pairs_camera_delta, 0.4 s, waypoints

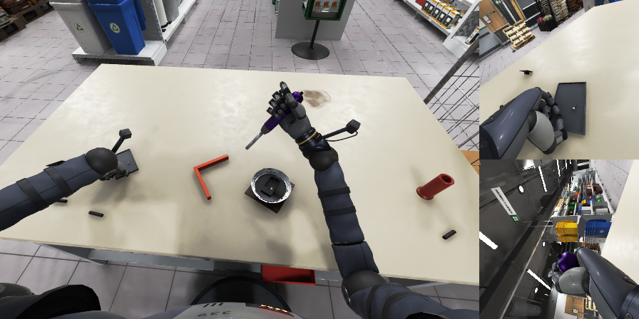R 84 -166 486, -72 -40 -57, -10 -76 65, 0, tips 35 60 105, 20 35 72, 5 35 71, -9 32 64, -22 31 61. L -417 47 718, 12 44 89, 92 30 -27, 2, tips 18 -35 106, 18 -60 108, 7 -43 74, -10 -41 66, -22 -39 60. Base. Camera 1359, 0 -60 -80

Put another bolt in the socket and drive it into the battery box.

R: position x=-1 y=-1 z=-1 rotation rx=-0.4 ry=+0.6 rz=-0.5 thumb thumb_x=-1 thumb_y=+12 thumb_z=-7 index index_x=+2 index_y=+9 index_z=-19 middle middle_x=+1 middle_y=+6 middle_z=-19 ring ring_x=-1 ring_y=+11 ring_z=-11 little little_x=-1 little_y=+11 little_z=-11 | L: position x=+0 y=+3 z=+2 rotation rx=+0.1 ry=-0.3 rz=-0.2 grip=-2 thumb thumb_x=+0 thumb_y=-3 thumb_z=-1 index index_x=+0 index_y=+4 index_z=-2 middle middle_x=+0 middle_y=+0 middle_z=-3 ring ring_x=+0 ring_y=+0 ring_z=-3 little little_x=+1 little_y=+0 little_z=-3 | base forward=+0 left=+0 turn_left=-0.1
